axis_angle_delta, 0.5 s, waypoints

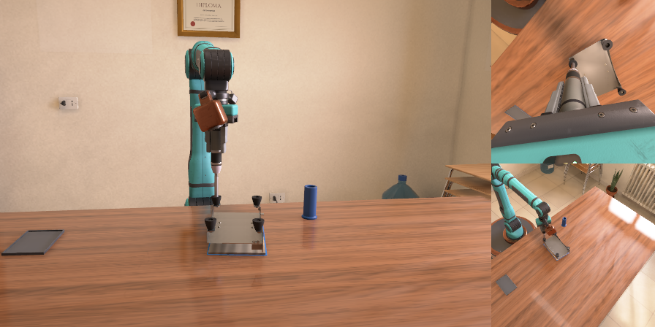R 489 -205 227, 0 0 -100, 79 61 0, 30. Base. Camera 1427 -802 418, -78 58 -21, 59 80 2

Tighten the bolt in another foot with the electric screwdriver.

position: 0.0 0.0 -0.4; rotation: -0.96 -0.21 -0.16 0.3; gripper: 2.0
base: 0.0 0.0 0.0
